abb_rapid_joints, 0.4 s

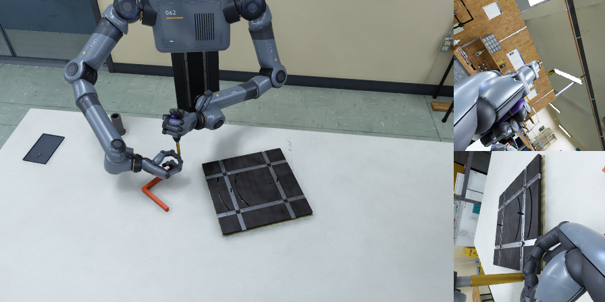R joints 32 47 -48 80 135 -62 24, 489 -62 91, -58 81 6, 65 51 -57, 0, tips 17 40 107, 24 51 109, 6 44 68, -13 41 60. L joints 11 23 -50 111 37 13 75, 481 -117 276, -5 -96 28, -97 -2 -22, 0, tips 69 -94 79, 25 -46 84, 6 -35 71, -13 -37 71. Torso joints 659. Base. Camera 1411 43 1087, -69 5 -73, 7 100 0
T_ROB_R: MoveAbsJ [32.1,46.9,-47.6,79.9,135.5,-61.6,24.0], vmax, fine, tool0;
T_ROB_R: g_MoveTo 0.0;
T_ROB_R: Set_thumb [17.2,40.2,107.4];
T_ROB_R: Set_index [24.2,50.5,109.1];
T_ROB_R: Set_middle [5.6,43.8,68.2];
T_ROB_R: Set_ring [-13.3,41.1,60.5];
T_ROB_L: MoveAbsJ [10.8,23.0,-50.4,110.6,36.6,13.5,75.0], vmax, fine, tool0;
T_ROB_L: g_MoveTo 0.0;
T_ROB_L: Set_thumb [69.1,-94.0,79.0];
T_ROB_L: Set_index [24.6,-46.4,84.0];
T_ROB_L: Set_middle [5.6,-34.7,71.4];
T_ROB_L: Set_ring [-12.7,-36.7,71.3];
Set_torso [658.5];
Set_base [0.0,0.0,0.0];

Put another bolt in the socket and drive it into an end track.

T_ROB_R: MoveAbsJ [32.1,47.0,-47.6,80.0,135.5,-61.5,24.0], vmax, fine, tool0;
T_ROB_R: Set_thumb [18.3,42.9,106.2];
T_ROB_R: Set_index [24.2,46.4,106.1];
T_ROB_R: Set_middle [5.6,43.8,68.1];
T_ROB_R: Set_ring [-13.2,41.1,60.4];
T_ROB_L: MoveAbsJ [10.5,22.8,-49.7,111.8,36.4,11.9,74.8], vmax, fine, tool0;
T_ROB_L: Set_thumb [67.2,-95.3,79.3];
T_ROB_L: Set_index [24.6,-45.8,81.8];
T_ROB_L: Set_middle [5.6,-36.2,67.8];
T_ROB_L: Set_ring [-12.7,-37.8,68.4];
Set_base [0.0,-0.1,0.0];
